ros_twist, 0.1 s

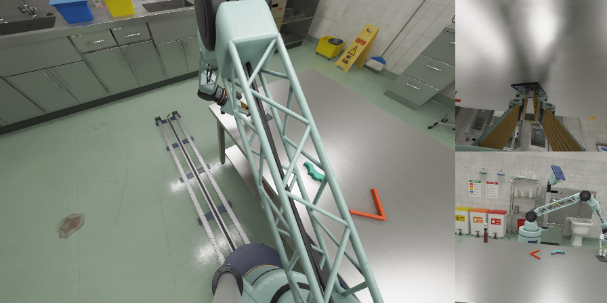R 693 544 29, 57 -59 -57, 72 69 1, 13. Base. Head 38 56. Camera 36 254 666, 44 35 -83, 62 -79 0

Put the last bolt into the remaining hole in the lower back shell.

twist: {linear: {x: 0.000, y: 0.000, z: 0.000}, angular: {x: -0.03, y: -0.03, z: -0.01}}
gripper: {position: 0.006}
cmd_vel: {linear: {x: 0.000, y: 0.000}, angular: {z: 0.00}}
head: {pan: 0.00, tilt: 0.00}
